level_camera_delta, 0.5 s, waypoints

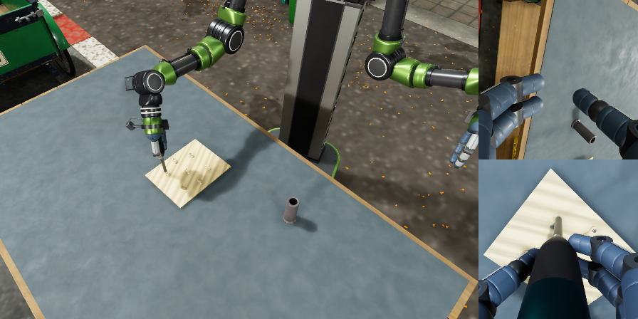R -267 859 730, 0 100 -2, -7 2 100, 21, tips 0 -21 145, 12 17 146, -12 15 146. L 611 735 584, -31 84 -45, -50 -55 -67, 26, tips 0 22 146, 12 -21 147, -12 -21 147. Base. Camera 992, 0 78 63, 100 0 0

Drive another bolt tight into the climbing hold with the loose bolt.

R500508500500500500486t500521492i500480491m500485494 L499500500500500500499t500499500i500501500m500500500 B500499500
